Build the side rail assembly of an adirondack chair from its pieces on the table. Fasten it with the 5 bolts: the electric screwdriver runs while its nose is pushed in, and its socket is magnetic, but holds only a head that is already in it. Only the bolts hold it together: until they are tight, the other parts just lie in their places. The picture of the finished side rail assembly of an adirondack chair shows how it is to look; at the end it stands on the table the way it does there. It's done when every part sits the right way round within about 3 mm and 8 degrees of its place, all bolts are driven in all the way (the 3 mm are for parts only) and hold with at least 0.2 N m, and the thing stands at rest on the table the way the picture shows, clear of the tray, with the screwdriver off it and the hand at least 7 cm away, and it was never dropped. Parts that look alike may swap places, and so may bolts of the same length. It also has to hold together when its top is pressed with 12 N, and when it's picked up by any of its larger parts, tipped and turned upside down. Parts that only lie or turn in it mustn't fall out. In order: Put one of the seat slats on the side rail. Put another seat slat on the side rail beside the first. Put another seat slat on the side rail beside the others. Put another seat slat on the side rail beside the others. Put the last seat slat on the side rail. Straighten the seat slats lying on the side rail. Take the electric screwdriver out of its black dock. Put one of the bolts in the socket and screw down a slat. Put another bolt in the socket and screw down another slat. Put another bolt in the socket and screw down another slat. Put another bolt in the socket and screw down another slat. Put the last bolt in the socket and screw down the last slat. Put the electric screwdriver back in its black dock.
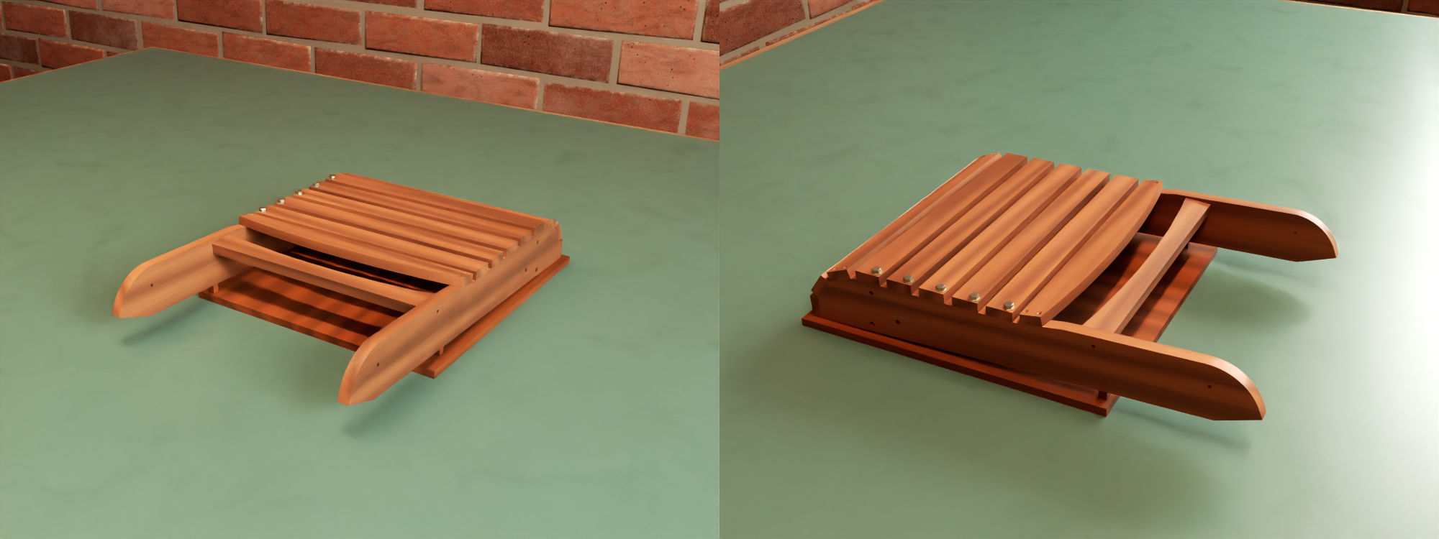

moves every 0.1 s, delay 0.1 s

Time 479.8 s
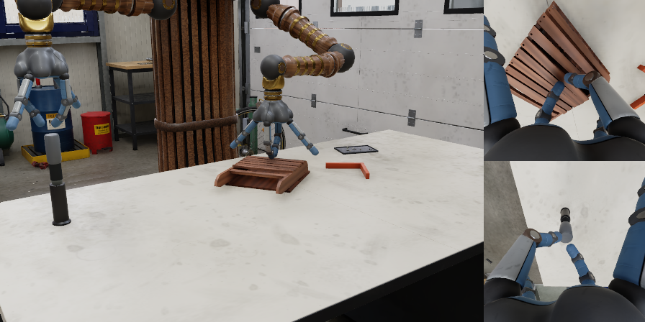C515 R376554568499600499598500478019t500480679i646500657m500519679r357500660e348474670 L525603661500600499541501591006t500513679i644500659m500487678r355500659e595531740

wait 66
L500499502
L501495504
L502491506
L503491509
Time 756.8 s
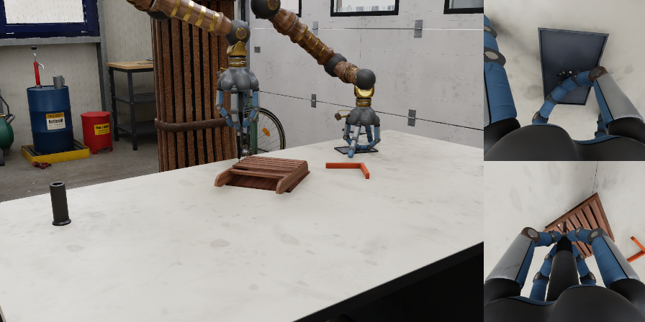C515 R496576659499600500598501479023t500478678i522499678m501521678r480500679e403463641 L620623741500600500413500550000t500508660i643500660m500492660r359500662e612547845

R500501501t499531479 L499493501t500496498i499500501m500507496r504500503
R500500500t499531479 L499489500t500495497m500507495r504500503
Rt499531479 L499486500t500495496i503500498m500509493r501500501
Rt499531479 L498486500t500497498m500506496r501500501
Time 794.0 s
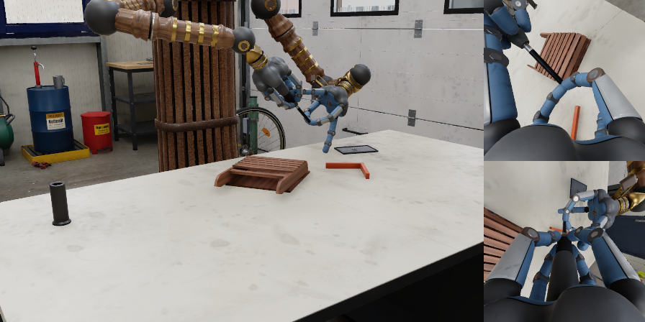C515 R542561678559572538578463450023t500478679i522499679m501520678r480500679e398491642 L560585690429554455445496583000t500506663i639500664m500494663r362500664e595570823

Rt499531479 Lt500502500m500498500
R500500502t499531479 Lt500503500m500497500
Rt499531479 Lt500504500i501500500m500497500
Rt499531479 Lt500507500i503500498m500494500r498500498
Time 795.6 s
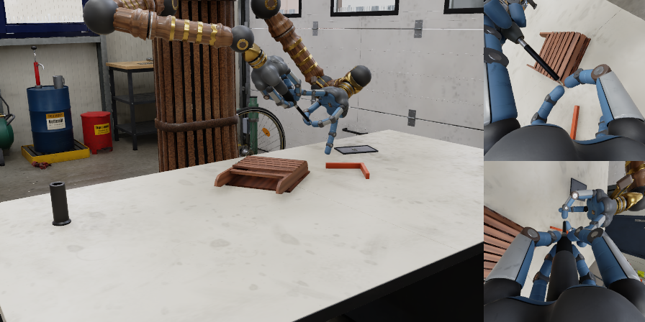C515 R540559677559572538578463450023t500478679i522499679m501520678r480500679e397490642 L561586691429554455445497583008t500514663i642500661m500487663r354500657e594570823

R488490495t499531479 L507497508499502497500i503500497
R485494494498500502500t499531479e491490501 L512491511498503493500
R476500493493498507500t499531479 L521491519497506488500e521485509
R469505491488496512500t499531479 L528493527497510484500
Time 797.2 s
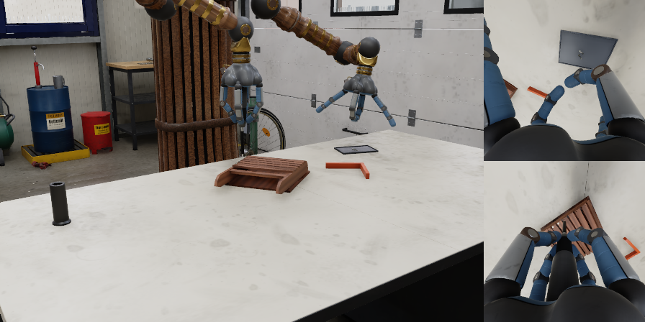C515 R500574665500600500598500478023t500478679i522499679m501520678r480500679e412451642 L611593734484598490548517586008t500514663i646500657m500487663r354500657e622533845

Rt499531479 L506542507506516488500
R499499501t499531479 L501539502505512491500
Rt499531479 L499529500503507495500
Rt499531479 L499517501501503497500
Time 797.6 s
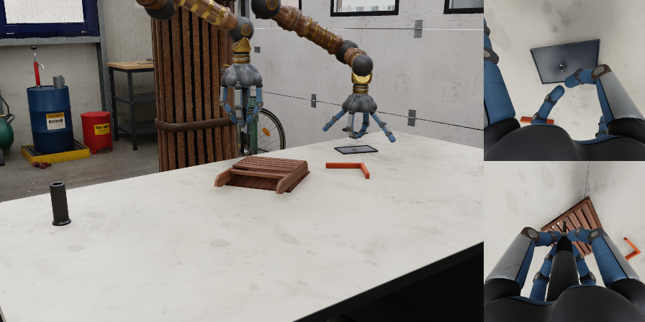C515 R500574665500600500598500478023t500478679i522499679m501520678r480500679e412451642 L614611737498600500568501573008t500514663i646500657m500487663r354500657e624532841

Rt499531479 L499507501
Rt499531479
Rt499531479
Rt499531479
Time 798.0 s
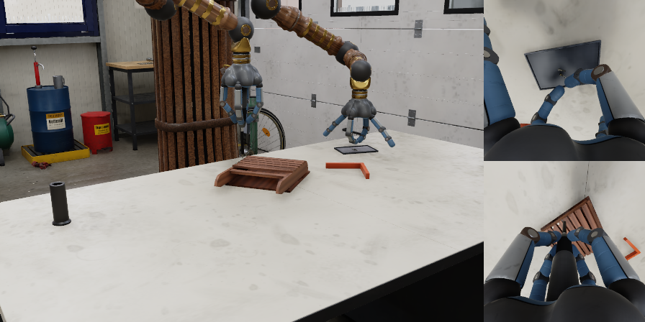C515 R500574665500600500598500478023t500478679i522499679m501520678r480500679e412451642 L615614737500600500569500572008t500514663i646500657m500487663r354500657e623533841

Rt499531479
Rt499531479
Rt499531479
Rt499531479
Rt499531479
Rt499531479
Rt499531479
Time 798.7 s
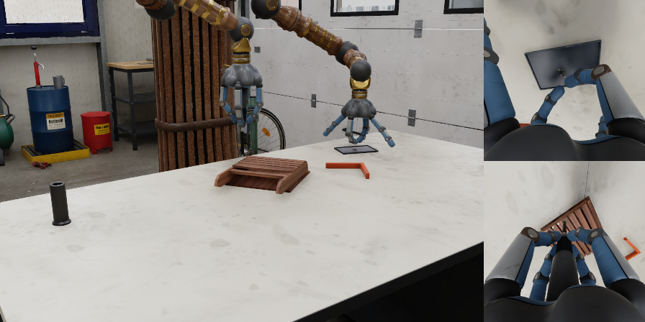C515 R500574665500600500598500478023t500478679i522499679m501520678r480500679e412451642 L614614737500600500569500572008t500514663i646500657m500487663r354500657e623533841

Rt499531479
Rt499531479
Rt499531479
Rt499531479
Rt499531479
Rt499531479
Rt499531479
Rt499531479
Rt499531479
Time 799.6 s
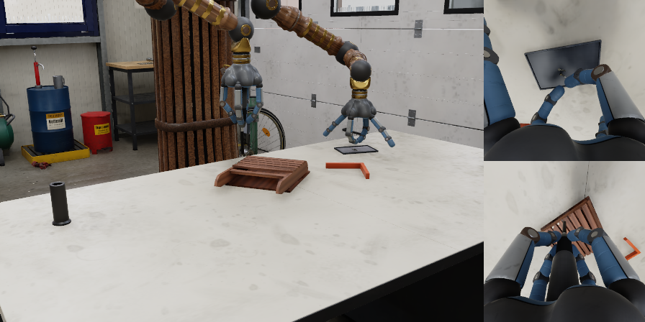C515 R500574665500600500598500478023t500478679i522499679m501520678r480500679e412451642 L614614737500600500569500572008t500514663i646500657m500487663r354500657e623533841

Rt499531479
Rt499531479
Rt499531479
Rt499531479
Rt499531479
Rt499531479
Rt499531479
Rt499531479
Rt499531479
Rt499531479
Rt499531479
Rt499531479
Rt499531479
Rt499531479
Rt499531479
Rt499531479
Rt499531479
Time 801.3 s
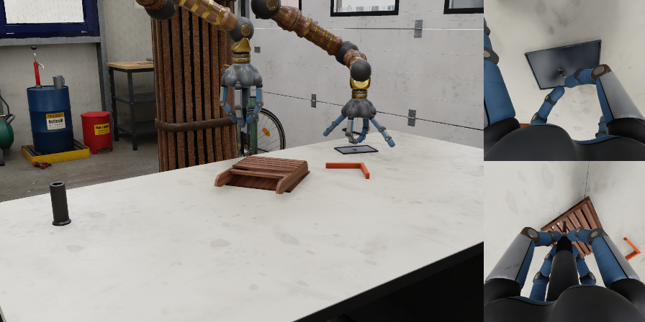C515 R500574665500600500598500478023t500478679i522499679m501520678r480500679e412451642 L614614737500600500569500572008t500514663i646500657m500487663r354500657e623533841

Rt499531479
Rt499531479
Rt499530479
Rt499530479
Rt499531479
Rt499530480r544500465
Rt499530480
Rt499530479
Rt499530479
Rt499530479
Rt499530479
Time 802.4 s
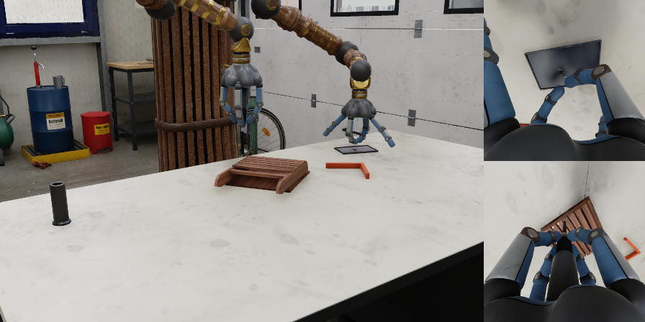C515 R500574665500600500598500478023t500478678i522499679m501520678r480500679e412451642 L614614737500600500569500572008t500514663i646500657m500487663r354500657e623533841

Rt499530479
Rt499530480
Rt499530480
Rt499530479
Rt499530479
Rt499530479
Rt499530480
Rt499530480
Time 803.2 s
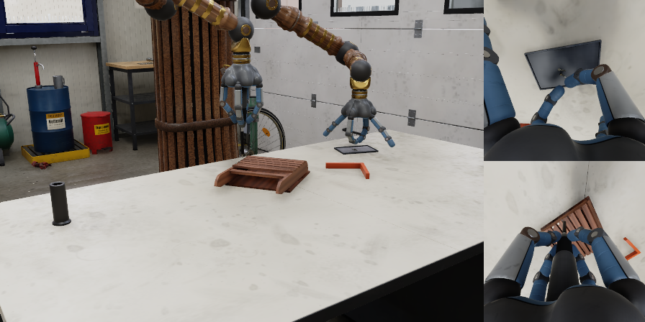C515 R500574665500600500598500478023t500478678i522499679m501520678r480500679e412451642 L614614737500600500569500572008t500514663i646500657m500487663r354500657e623533841

Rt499530480
Rt499530479
Rt499530480
Rt499530480
Rt499530480
Rt499530480
Rt499530480
Rt499530480
Rt499530480
Rt499530480
Rt499530480
Rt499530480
Rt499530480
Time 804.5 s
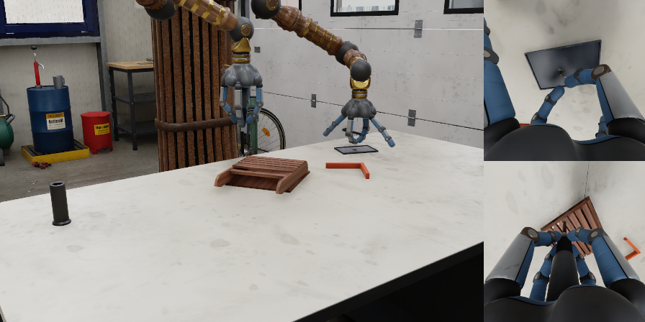C515 R500574665500600500598500478023t500478678i522499679m501520678r480500679e412451642 L614614737500600500569500572008t500514663i646500657m500487663r354500657e623533841

Rt499530480
Rt499530480
Rt499530480
Rt499530480
Rt499530480
Rt499530480
R498500500t499530480 L498504500500498500500
R497502500t499530480 L498509500500497500500
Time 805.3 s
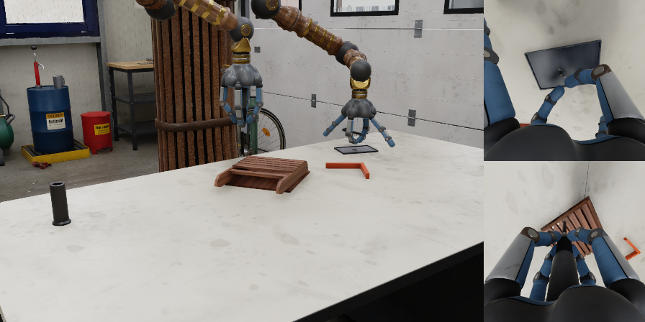C515 R500574665500600500598500478023t500478678i522499679m501520678r480500679e412451642 L614615737500600500569500573008t500514663i646500657m500487663r354500657e623533841

R498503500t499530480 L499514501500496500500
R498502501t499530480 L500517501499496500500
R498501501t499530480i456501466 L499515500e498505498
R499501500t499530480 L499510501
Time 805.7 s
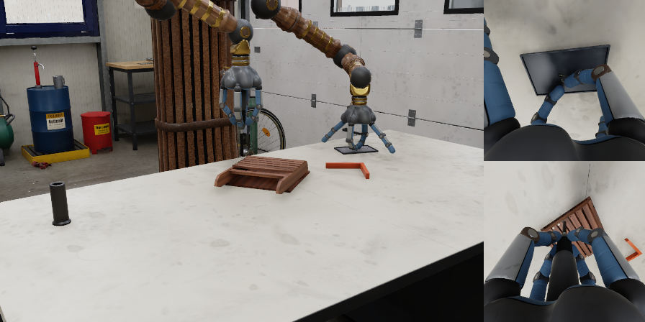C515 R499575665500600500598500478023t500478678i522499679m501520678r480500679e412452642 L614622737499600500565501576008t500514663i646500657m500487663r354500657e621537841

Rt499530480 L499504501500500499500
R500499499t499530480 Lt500499501m500501501
R500498500t499530480 Lt500497501m500503501
R500498501t499530480
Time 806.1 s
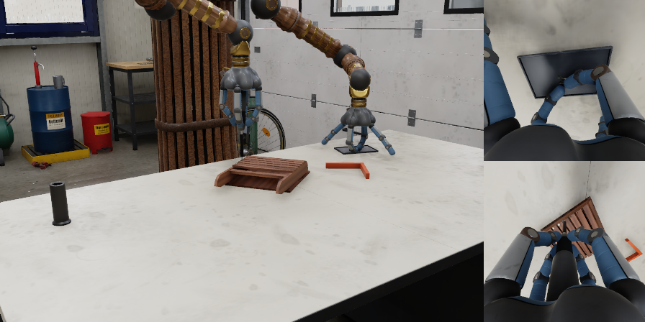C515 R499576664500600500598500478023t500478678i522499679m501520678r480500679e412453642 L614623737500600500565500576004t500512661i646500657m500488661r354500657e621537840

R499499502t499530480 Lt500497502m500503502
R498499502t499530480 Lt500497502m500503502
Rt499530480r544499464 Lt500497502m500503502
R498498500t499530480 Lt500499499i498500502m500503498r502500502
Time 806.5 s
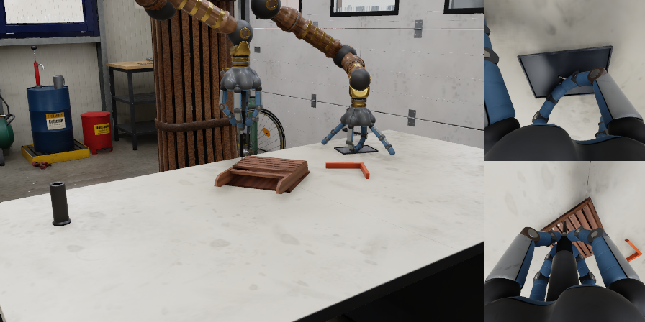C515 R499576665500600500598500478023t500478678i522499679m501520678r480500679e412453642 L614623737500600500565500576000t500508662i646500657m500492662r354500657e621537840

R498499499t499530480 Li496500504m500503497r504500503
R499499498t499530480 Li494500505r504500504
R500499500t499530480 Li496500503m500503497r505500504
R500499501t499530480 Lt500498499m500504497r505500504
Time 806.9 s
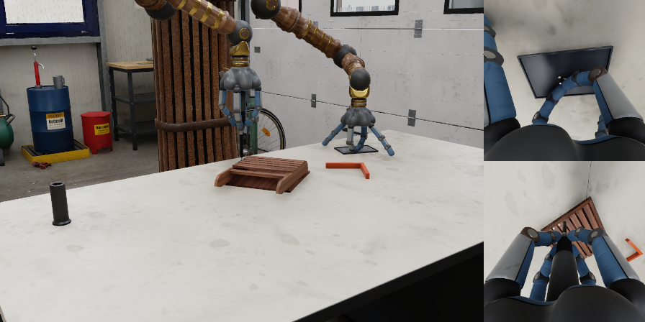C515 R499576664500600500598500478023t500478678i522499679m501520678r480500679e411453642 L614623737500600500565500576000t500508661i641500662m500492661r357500660e621537840

R500500501t499530480 L499498501i496500503m500505497r505500504
R500501501t499530480 L499493501t500497498m500506496r503500503
Rt499530480 L500488501i495500504m500506496r503500502
R499499500t499530480 L500486501t500496497m500507495
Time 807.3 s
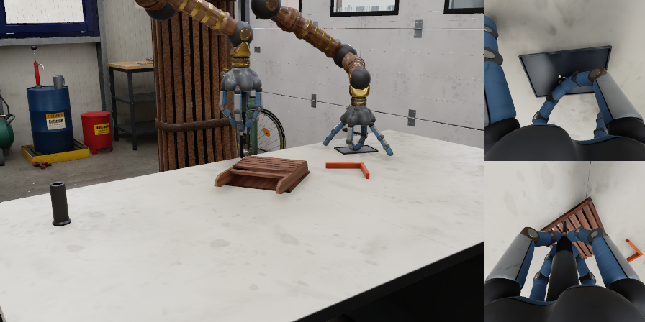C515 R499577664500600500598500478023t500478678i522499679m501520678r480500679e412454641 L614621737500600500565500576000t500508661i638500664m500492661r362500665e622537841

Rt499530480 L500487501t500495497i497500502m500508494r501500500
Rt499530480 L499488500t500495496m500509493r502500501
Rt499530480 L499492500t500497498i498500501m500506496
Rt499530480i456500466 Lt500499499i501500500m500503498r500500501
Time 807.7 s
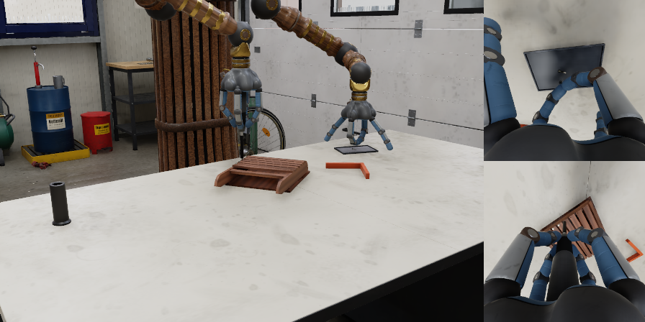C515 R499577664500600500598500478023t500478678i522499679m501520678r480500679e412454641 L614616737500600499564501576000t500507661i634500667m500493661r366500666e623535841

Rt499530480 Li503500498r498500499
R499499500499500500500t499530480 Li503500498r497500498
Rt499530480 Li503500498r497500497
Rt499530480 Li502500498r498500498
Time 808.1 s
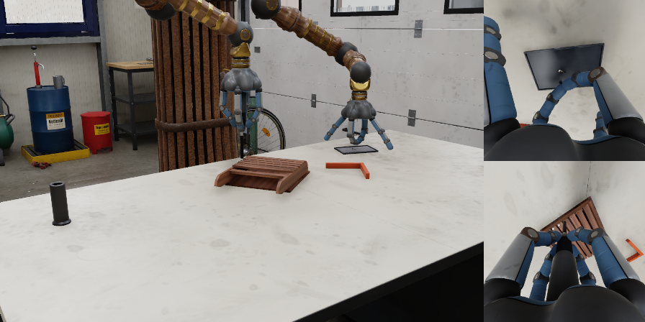C515 R499577664500600500598500478023t500478678i522499679m501520678r480500679e412454641 L615616737500600500565500576000t500508661i637500665m500493661r364500665e623534841

Rt499530480 Li501500499
Rt499530480 Li502500498
Rt499530480 Li501500499r499500500
Rt499530480
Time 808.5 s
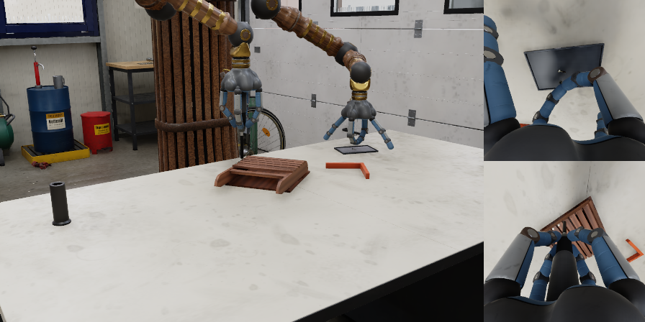C515 R499577664500600500598500478023t500478678i522499679m501520678r480500679e412454641 L615616737500600500565500576000t500508661i639500663m500493661r362500664e623534841

Rt499530480
Rt499530480 Lr498500498
Rt499530480
Rt499530480
